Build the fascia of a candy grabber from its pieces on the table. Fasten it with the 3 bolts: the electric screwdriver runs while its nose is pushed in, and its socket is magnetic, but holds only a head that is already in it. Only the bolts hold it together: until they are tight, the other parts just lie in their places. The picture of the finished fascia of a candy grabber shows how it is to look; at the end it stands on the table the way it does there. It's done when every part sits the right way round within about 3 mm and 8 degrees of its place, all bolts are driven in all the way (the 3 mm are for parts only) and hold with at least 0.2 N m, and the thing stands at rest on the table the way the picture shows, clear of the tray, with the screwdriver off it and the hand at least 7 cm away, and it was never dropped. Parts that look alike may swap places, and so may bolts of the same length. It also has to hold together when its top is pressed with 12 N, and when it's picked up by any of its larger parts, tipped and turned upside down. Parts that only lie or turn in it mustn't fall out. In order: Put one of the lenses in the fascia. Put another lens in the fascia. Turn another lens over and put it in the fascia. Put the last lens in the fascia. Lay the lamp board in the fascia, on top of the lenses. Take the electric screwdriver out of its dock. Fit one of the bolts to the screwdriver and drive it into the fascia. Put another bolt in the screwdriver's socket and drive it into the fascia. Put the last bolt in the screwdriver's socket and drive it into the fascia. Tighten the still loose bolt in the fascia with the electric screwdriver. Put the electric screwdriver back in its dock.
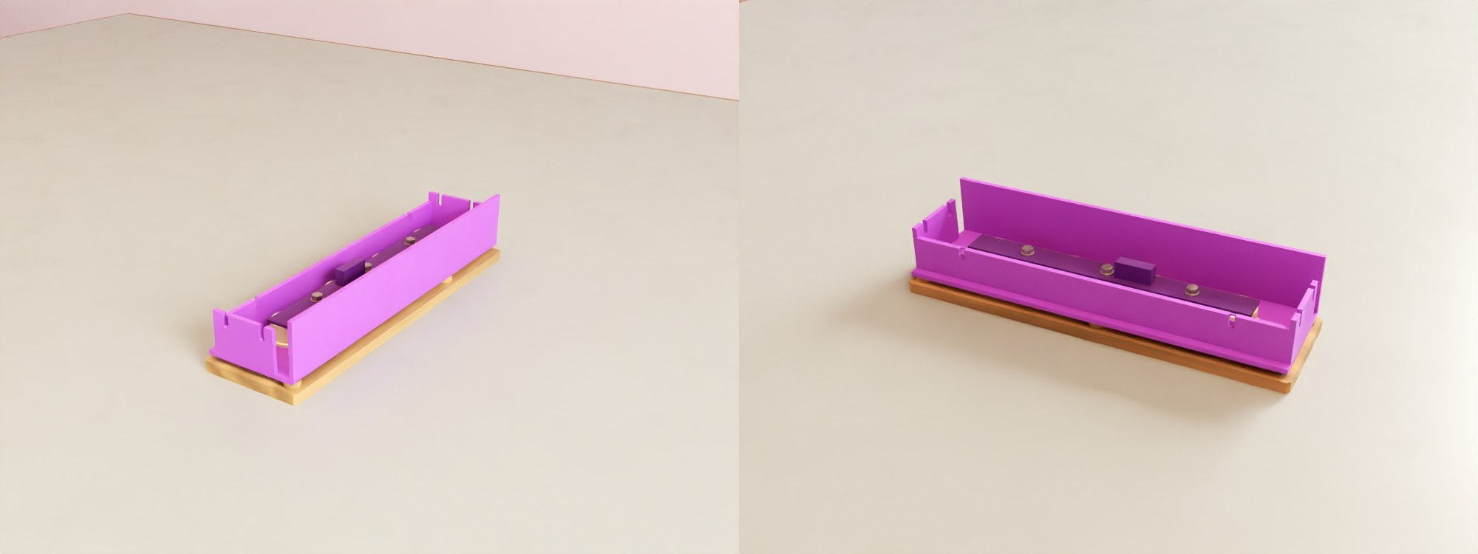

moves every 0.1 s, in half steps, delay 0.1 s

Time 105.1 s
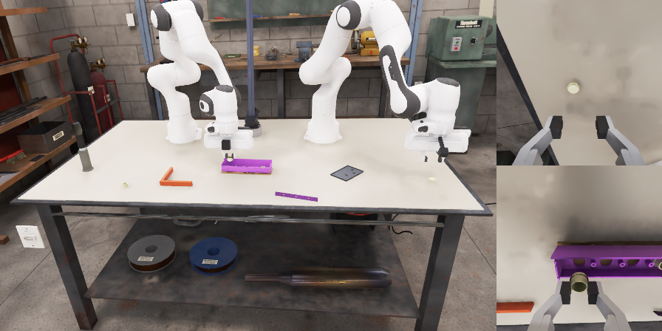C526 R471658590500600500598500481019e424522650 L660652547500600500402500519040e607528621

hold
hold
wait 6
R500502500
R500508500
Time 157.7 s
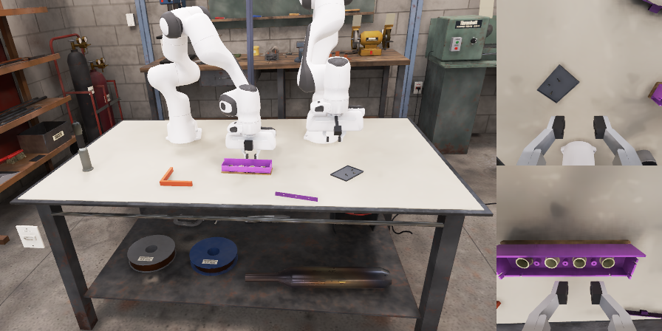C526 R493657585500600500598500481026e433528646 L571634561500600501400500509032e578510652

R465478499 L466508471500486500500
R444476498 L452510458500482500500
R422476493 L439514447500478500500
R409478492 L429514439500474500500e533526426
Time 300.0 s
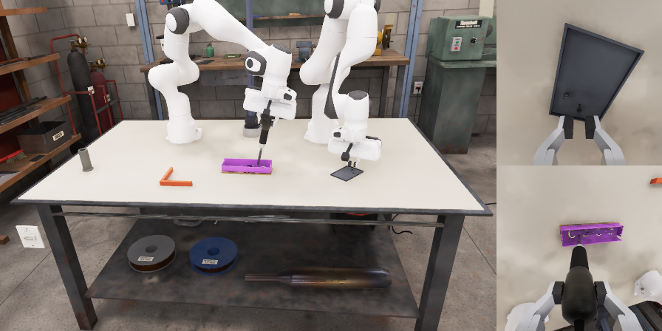C526 R510621582478597505404478519035e437525653 L595667576500600500417500555014e598520629

hold
hold
hold
hold
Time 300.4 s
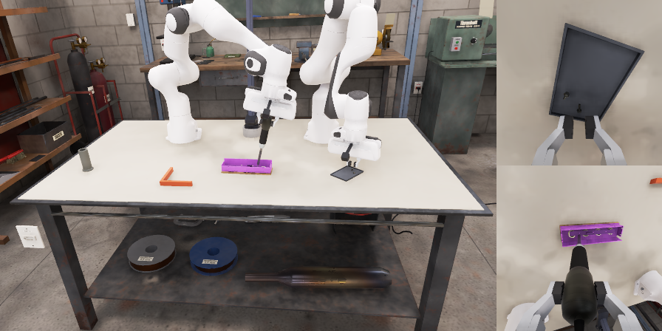C526 R510621582478597505404478519035e437525653 L595667576500600500417500555014e598520629

hold
hold
hold
hold
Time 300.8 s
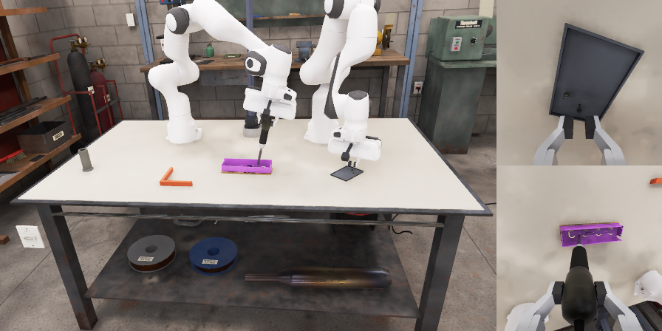C526 R510621582478597505404478519035e437525653 L595667576500600500417500555014e598520629

hold
hold
hold
hold
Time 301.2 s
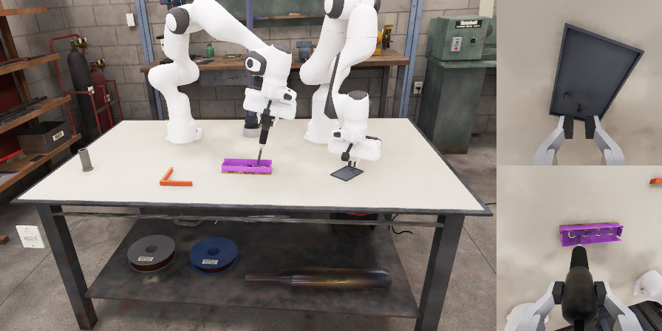C526 R510621582478597505404478519035e437525653 L595667576500600500417500555014e598520629

hold
hold
hold
hold
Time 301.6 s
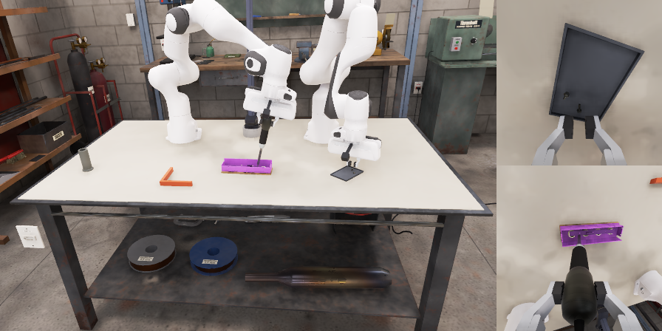C526 R510621582478597505404478519035e437525653 L595667576500600500417500555014e598520629

hold
hold
hold
hold
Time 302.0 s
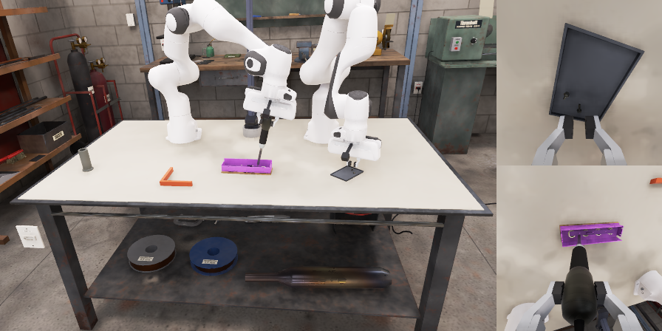C526 R510621582478598505404478519035e437525653 L595667576500600500417500555014e598520629

hold
hold
hold
hold
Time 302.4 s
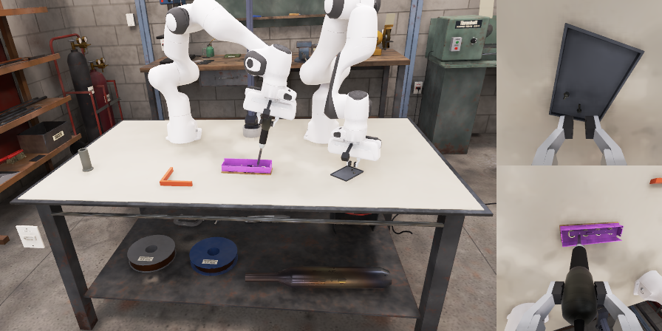C526 R510621582478597505404478519035e437525653 L595667576500600500417500555014e598520629

hold
hold
hold
hold
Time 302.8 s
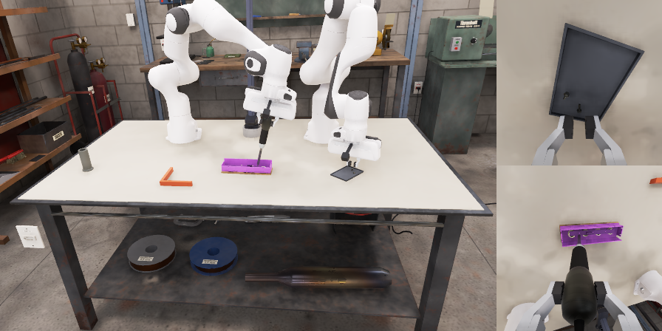C526 R510621582478597505404477519035e437525653 L595667576500600500417500555014e598520629

hold
hold
hold
hold
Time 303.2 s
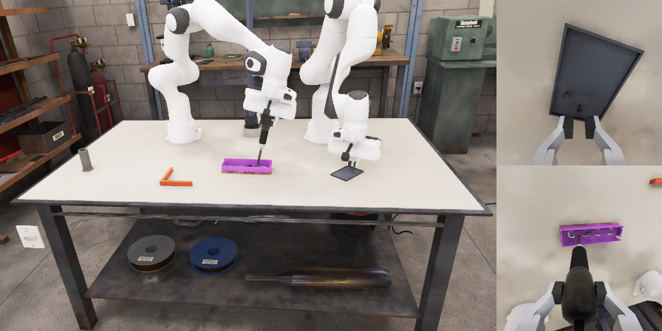C526 R510621582478597505404477519035e437525653 L595667576500600500417500555014e598520629

hold
hold
hold
hold
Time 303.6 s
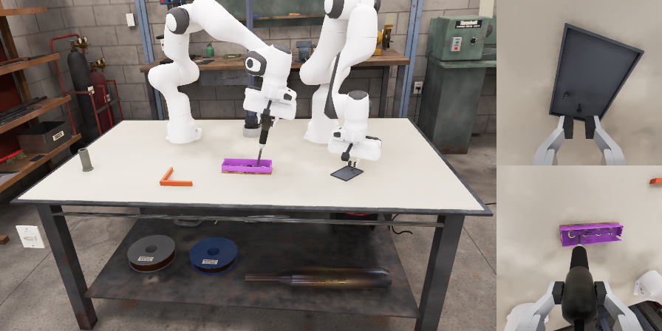C526 R510622582478597505404478519035e437525653 L595667576500600500417500555014e598520629

hold
hold
hold
hold
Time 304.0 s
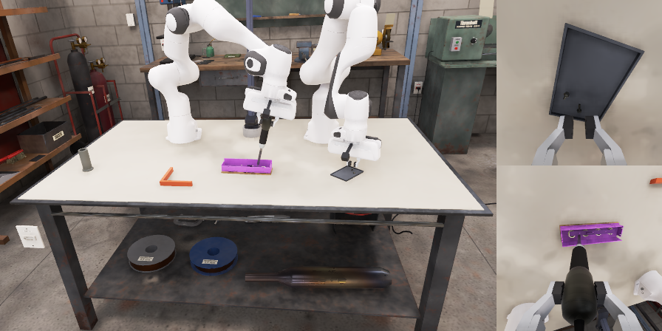C526 R510621582478597505404478519035e437525653 L595667576500600500417500555014e598520629

hold
hold
hold
hold
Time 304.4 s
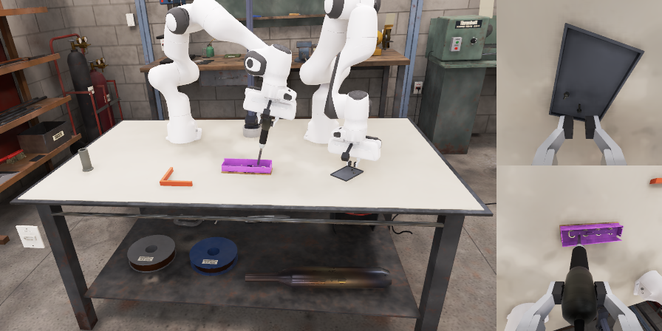C526 R510621582478597505404478519035e437525653 L595667576500600500417500555014e598520629

hold
hold
hold
hold
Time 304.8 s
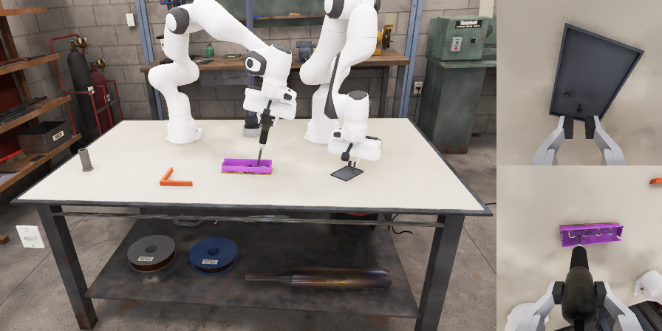C526 R510621582478597505404478519035e437525653 L595667576500600500417500555014e598520629

hold
hold
hold
hold
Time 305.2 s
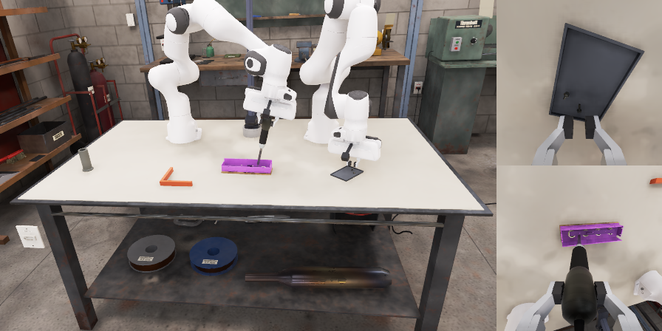C526 R510621582478597505404478519035e437525653 L595667576500600500417500555014e598520629

hold
hold
hold
R500502498
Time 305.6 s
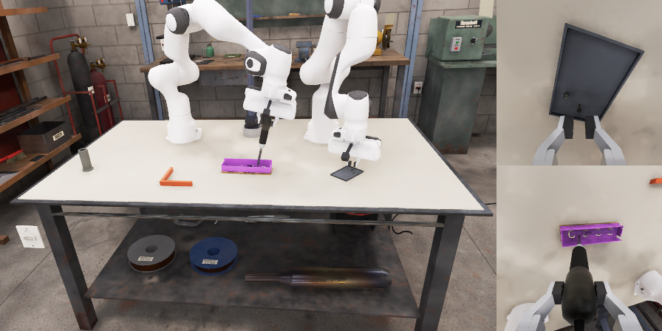C526 R510622582478598505404478519035e437525653 L595667576500600500417500555014e598520629

R498500499
R500496498
R500492498
R499490496
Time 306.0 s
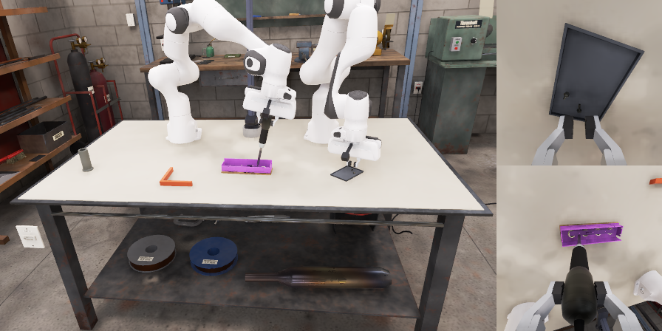C526 R510621582479598504404478519035e437525653 L595667576500600500417500555014e598520629

R498484499
R498484500
R499486502
R498490500
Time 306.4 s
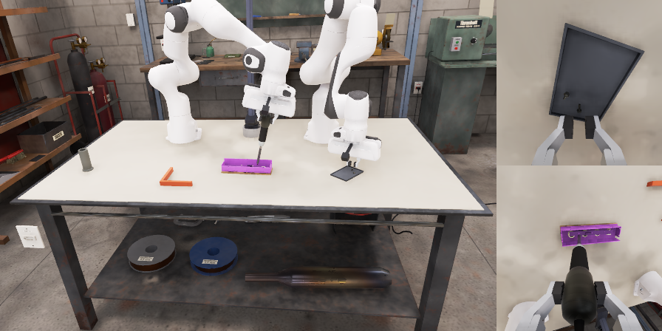C526 R509618582479598503404479519035e436524654 L595667576500600500417500555014e598520629

R498492500
hold
hold
R500498500
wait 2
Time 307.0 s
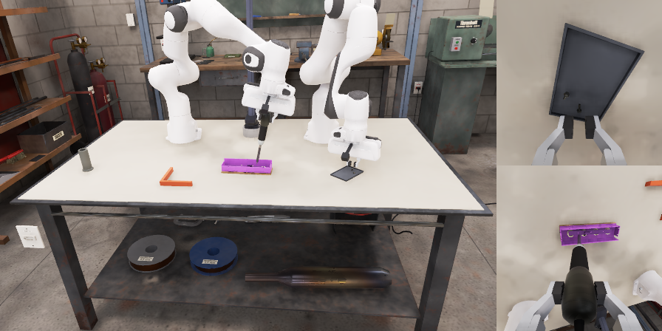C526 R509618582479598503404479519035e436524655 L595667576500600500417500555014e598520629

hold
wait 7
R500502498
R498506499
R497508497
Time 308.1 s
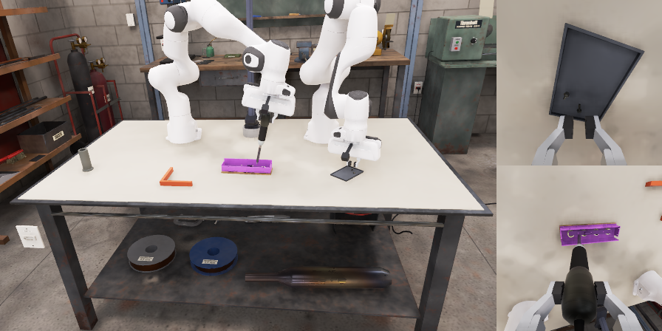C526 R509619582479598503404479519035e436524655 L595667576500600500417500555014e598520629

R499508496
R499508496
R500506498
R500504500
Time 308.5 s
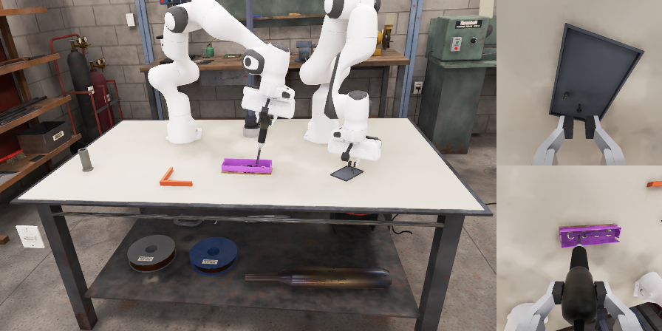C526 R509620581479598503404479519035e436524654 L595667576500600500417500555014e598520629

R500502500
R500502500
hold
R502500500
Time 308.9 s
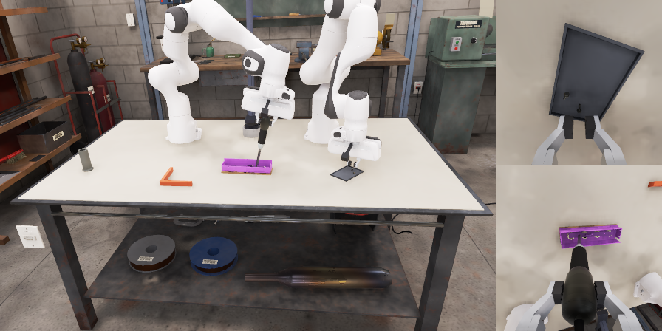C526 R509621581479598503404479519035e436525654 L595667576500600500417500555014e598520629

R504500499
hold
R504500501
R504500499
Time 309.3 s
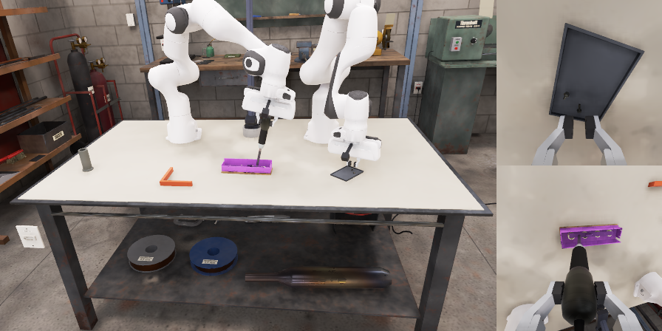C526 R509621581479598503404478519035e437525653 L595667576500600500417500555014e598520629

R504498499
R502498500500500498500
R500498502
R501498504
